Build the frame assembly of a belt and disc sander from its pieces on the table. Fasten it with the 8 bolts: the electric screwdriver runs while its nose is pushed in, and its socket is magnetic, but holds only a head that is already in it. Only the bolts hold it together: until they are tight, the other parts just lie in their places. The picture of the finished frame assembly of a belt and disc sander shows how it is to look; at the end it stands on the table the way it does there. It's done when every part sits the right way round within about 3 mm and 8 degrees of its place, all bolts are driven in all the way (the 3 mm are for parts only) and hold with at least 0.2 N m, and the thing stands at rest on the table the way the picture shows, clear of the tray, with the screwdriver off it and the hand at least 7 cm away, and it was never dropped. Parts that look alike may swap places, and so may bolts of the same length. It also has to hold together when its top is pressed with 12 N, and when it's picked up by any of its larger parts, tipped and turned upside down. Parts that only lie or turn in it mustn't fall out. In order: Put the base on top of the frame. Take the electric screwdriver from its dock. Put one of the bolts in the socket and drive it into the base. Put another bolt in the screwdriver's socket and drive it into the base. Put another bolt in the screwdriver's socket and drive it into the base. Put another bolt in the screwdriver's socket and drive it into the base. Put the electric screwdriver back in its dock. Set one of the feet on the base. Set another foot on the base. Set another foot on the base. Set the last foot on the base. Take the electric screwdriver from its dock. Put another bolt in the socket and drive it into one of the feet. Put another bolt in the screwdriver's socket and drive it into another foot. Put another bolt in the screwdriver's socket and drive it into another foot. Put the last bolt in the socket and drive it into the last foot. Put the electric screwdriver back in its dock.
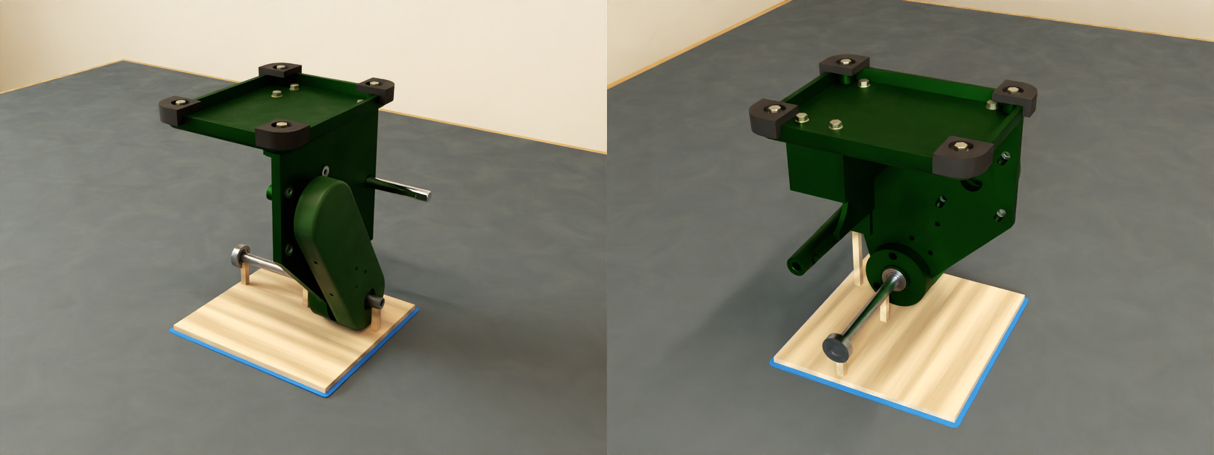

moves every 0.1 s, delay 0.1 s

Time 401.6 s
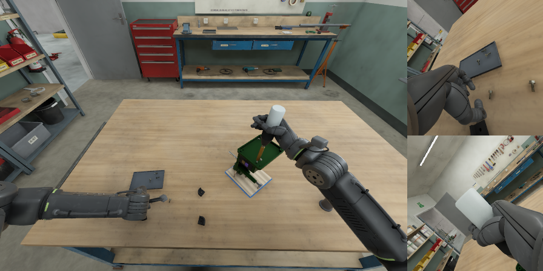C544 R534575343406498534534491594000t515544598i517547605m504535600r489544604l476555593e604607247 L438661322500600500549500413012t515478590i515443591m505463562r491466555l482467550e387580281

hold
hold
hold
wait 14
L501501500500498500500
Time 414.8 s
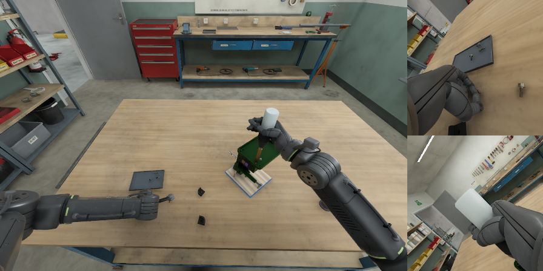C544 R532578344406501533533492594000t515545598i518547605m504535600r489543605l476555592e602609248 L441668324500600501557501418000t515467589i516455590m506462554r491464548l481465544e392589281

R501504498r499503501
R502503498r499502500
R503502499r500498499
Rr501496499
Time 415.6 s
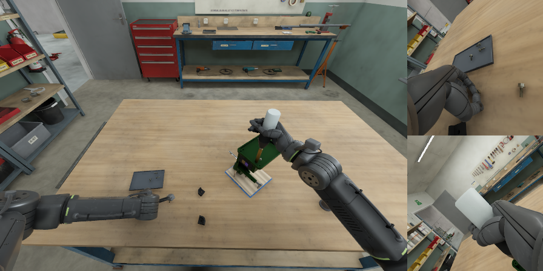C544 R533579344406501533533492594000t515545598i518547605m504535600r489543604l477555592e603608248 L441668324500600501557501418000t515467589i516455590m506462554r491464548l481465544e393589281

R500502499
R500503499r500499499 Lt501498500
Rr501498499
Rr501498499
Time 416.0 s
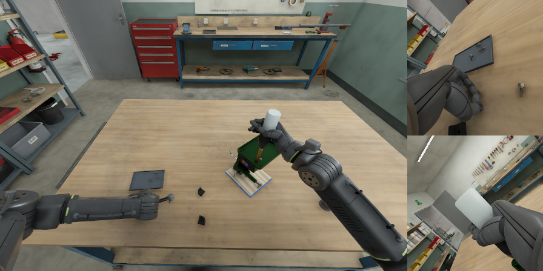C544 R533579344406501533533492594000t515545598i518547605m504535600r488544604l477555592e603608248 L441668324500600501557501418000t515467590i516455590m506462554r491464548l481465544e393589281

Rr501498500
hold
Rr500499500
R500503500r499501500
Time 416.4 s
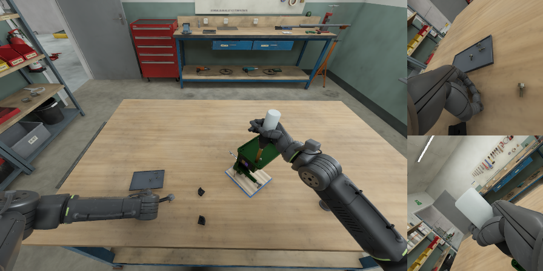C544 R533579344406501533533492594000t515545598i518547605m504535600r489543605l477555592e603608248 L441668324500600501557501418000t515467590i516455590m506462554r491464548l481465544e393589281

Rr499502500
hold
R500502499r500499500
Rr501497499
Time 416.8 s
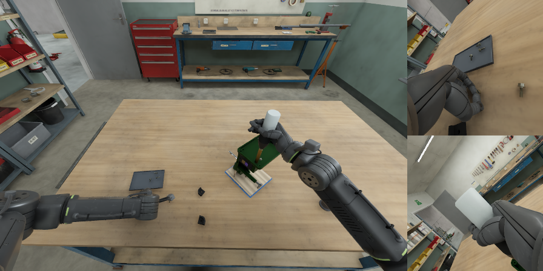C544 R533580344406501533533492594000t515545598i518547605m504535600r488545604l477555592e603608248 L441668324500600501557501418000t516467590i516455590m506462554r491464548l481465544e393589281

R500502499
Rr500500501
R500503500r500501501
Rr499502501
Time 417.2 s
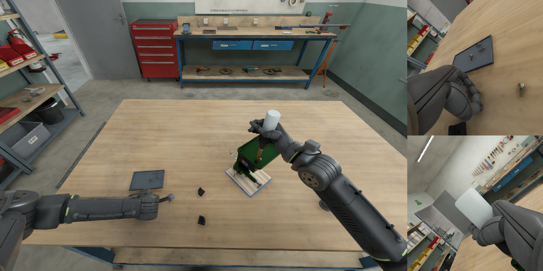C544 R533580344406501533533492594000t515545598i518547605m504535600r489544605l477555592e603608247 L441668324500600501557501418000t516467590i516455590m506462554r491464548l481465544e393589281

Rr499502500
R500502499r500501500
Rr500499499
R500502499r501497499
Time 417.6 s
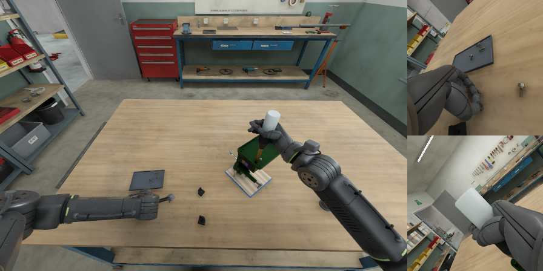C544 R533580344406501533533492594000t515545598i518547605m504535600r488545605l477555592e603608247 L441668324500600501557501418000t516467590i516455590m506462554r491464548l481465544e393589281

hold
R500503500
Rr499500500
Rr500501500
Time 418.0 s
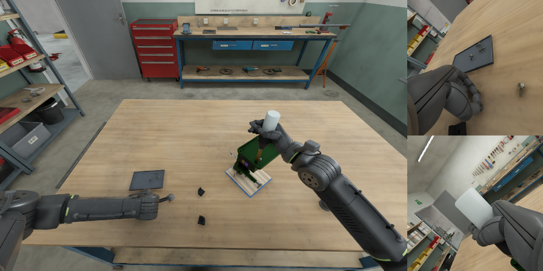C544 R533580344406501533533492594000t515545598i518547605m504535600r489543604l477555592e603608247 L441668324500600501557501418000t516467590i516455590m506462554r491464548l481465544e393589281

hold
hold
Rr500498500
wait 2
Rr500502501
Rr499504501
R500499499
R500495499r500499499
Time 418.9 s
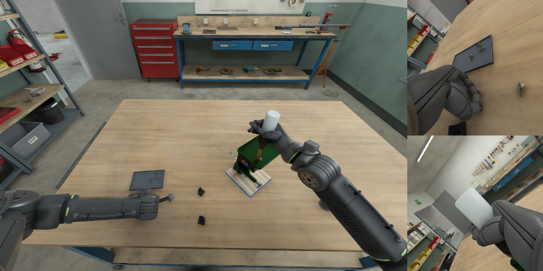C544 R533580344406501533533492594000t515545598i518547605m504535600r488546605l477555592e603608247 L441668324500600501557501418000t516467590i516455590m506462554r491464548l481465544e393589281

R500489500t508528477r501496498 L500501499e501498503
R499482500500500502500r501495498 L500499499
R496477498500500505500r501497499 L500497499e502492508
R493477496500499508500r500499500 L500493499e502487511
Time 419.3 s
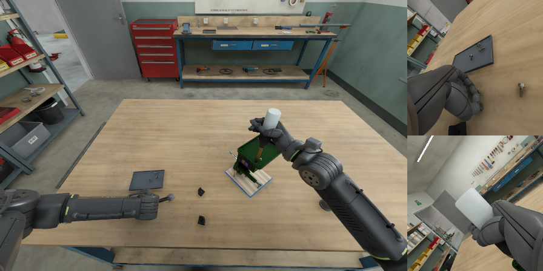C544 R533576344406500533533493594000t515545598i518547605m504535600r489542604l476555592e602608249 L441668324500600501557500418000t516467590i516455591m506462554r491464548l481465544e392588282

R489483494501498512500t508528476r500502501 L500489499500501499500t500497499
R485491493501498516500 L500486499500501498500i500503498e496486505
R481499493500497520500 L501486499500502495500
R479504493500497522500r500499500 L502486498500503492500
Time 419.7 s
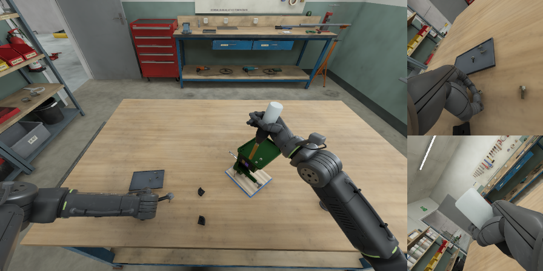C544 R529571342406485532532497595000t515545598i518547605m504535600r489544604l476555592e595615249 L441664324502600501557500418000t516467590i516455591m506462554r491464548l481465544e391583284

R478506494500497523500 L502487497500505489500
R478507493500497523500 L503489497501506486500t500496498
R477506493500497523500r500501500 L503491496501507484500
R477506493500497523500 L504492496501507482500
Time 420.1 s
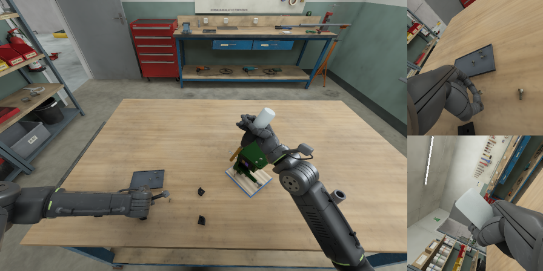C544 R523572340413461528528506596000t515545598i518547605m504535600r489543605l476555592e581623246 L443660323515599501552493415000t516467590i516455591m506462554r491464548l481465544e386579279

R476506493500496523500 L504491496501508482500
R476507492500496522500r500498499 L504491497501508482500
R475509492500496520500r500497499 L504490497501508482500
R473513491500496517500 L505491497500508481500e487488484
